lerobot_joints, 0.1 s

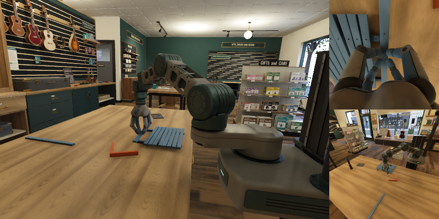R joints -9 55 58 61 2 63 -4, 562 -346 56, -3 0 -100, 71 -71 -2, 21, tips 0 -20 156, 21 0 156, 0 21 156, -20 0 156. Torso joints 562. Base. Camera 277 583 398, 16 -96 -21, -99 -17 4
{"j1.pos": -8.8, "j2.pos": 55.5, "j3.pos": 57.9, "j4.pos": 60.6, "j5.pos": 2.5, "j6.pos": 62.9, "j7.pos": -4.2, "grip.pos": 13, "thumb_x.pos": 0.0, "thumb_y.pos": -19.7, "thumb_z.pos": 156.3, "index_x.pos": 20.8, "index_y.pos": 0.0, "index_z.pos": 156.4, "middle_x.pos": 0.0, "middle_y.pos": 20.6, "middle_z.pos": 156.3, "ring_x.pos": -20.1, "ring_y.pos": 0.0, "ring_z.pos": 155.9, "t1.pos": 562.4, "forward.pos": 0.0, "left.pos": 0.0, "turn_left.pos": 0.0}

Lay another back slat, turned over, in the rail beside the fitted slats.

{"j1.pos": -2.3, "j2.pos": 44.7, "j3.pos": 61.0, "j4.pos": 54.3, "j5.pos": 12.6, "j6.pos": 69.7, "j7.pos": -9.0, "grip.pos": 4, "thumb_x.pos": 0.0, "thumb_y.pos": -7.8, "thumb_z.pos": 150.3, "index_x.pos": 1.8, "index_y.pos": 0.0, "index_z.pos": 146.4, "middle_x.pos": 0.0, "middle_y.pos": 2.6, "middle_z.pos": 147.2, "ring_x.pos": -3.1, "ring_y.pos": 0.0, "ring_z.pos": 146.9, "t1.pos": 562.4, "forward.pos": 0.0, "left.pos": 0.0, "turn_left.pos": 0.0}
